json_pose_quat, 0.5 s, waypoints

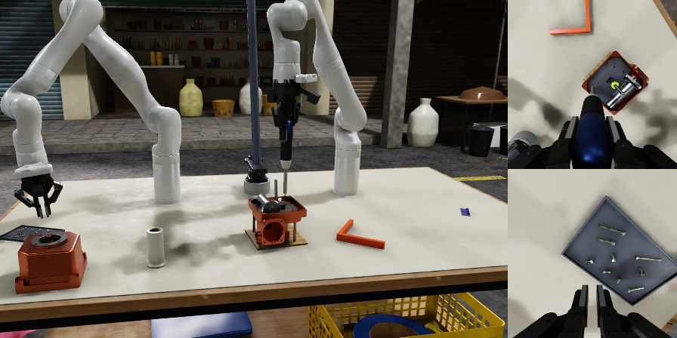R 289 -677 69, -17 3 -98, 30 -95 -8, 10. L 382 20 295, 1 1 -100, 77 -64 0, 32. Camera 1592 -265 513, -96 15 -25, 16 99 0
{"right": {"position": [0.289, -0.677, 0.069], "rotation": [0.026, -0.984, -0.152, 0.084], "gripper": 0.010}, "left": {"position": [0.382, 0.020, 0.295], "rotation": [0.004, -0.906, -0.423, -0.007], "gripper": 0.032}}

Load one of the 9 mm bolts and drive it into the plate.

{"right": {"position": [0.283, -0.715, 0.054], "rotation": [-0.007, -0.990, -0.101, 0.097], "gripper": 0.009}, "left": {"position": [0.382, 0.020, 0.296], "rotation": [0.004, -0.906, -0.423, -0.008], "gripper": 0.000}}
